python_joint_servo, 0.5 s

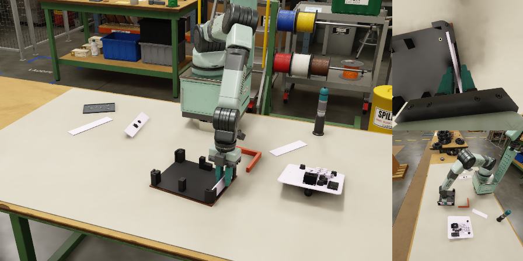R joints -36 62 -18 90 30 32 10, 483 185 40, 1 0 -100, 15 99 0, 20. Camera 1645 509 829, -84 -31 -45, -34 94 0
arm.servo_j([-0.636, 1.087, -0.318, 1.572, 0.530, 0.565, 0.171])
arm.gripper.move(0.020)

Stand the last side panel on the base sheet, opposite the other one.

arm.servo_j([-0.663, 1.033, -0.348, 1.605, 0.537, 0.595, 0.168])
